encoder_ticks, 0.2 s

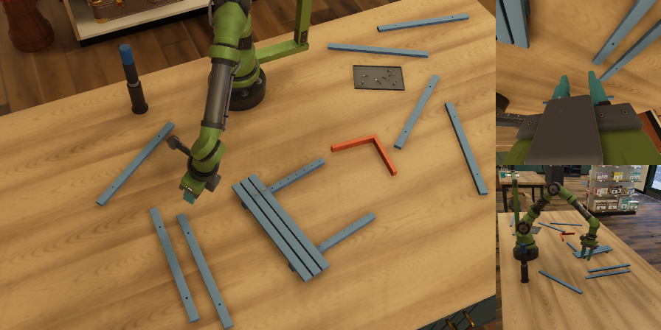R joints 19 32 -13 98 -27 68 -83, 338 -244 81, -22 -14 -96, 62 -78 -3, 38. Camera 1026 -385 1171, -53 22 -82, 38 92 -1
2265,2409,1902,3167,1741,2821,1104,38

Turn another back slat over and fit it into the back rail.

2359,2433,1888,3121,1839,2815,1131,38
